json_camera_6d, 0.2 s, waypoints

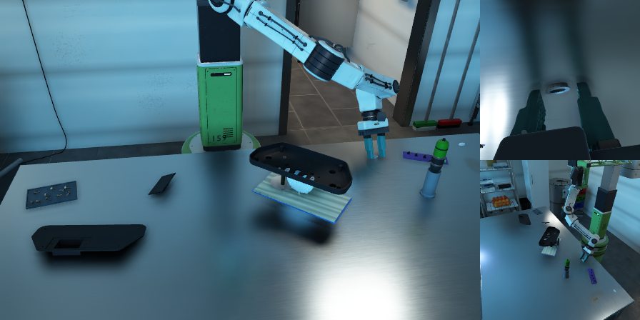R 482 -20 1535, 14 99 7, 96 -15 23, 36. Base. Camera 844, 0 -84 -55
{"arm": {"position": [0.482, -0.020, 1.535], "rotation": [-0.240, -0.039, 0.970, 0.961, -0.152, 0.232], "gripper": 0.036}, "base": [0.000, 0.000, 0.000]}

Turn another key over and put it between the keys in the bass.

{"arm": {"position": [0.481, -0.020, 1.535], "rotation": [-0.241, -0.040, 0.970, 0.961, -0.152, 0.233], "gripper": 0.033}, "base": [0.000, 0.000, 0.000]}
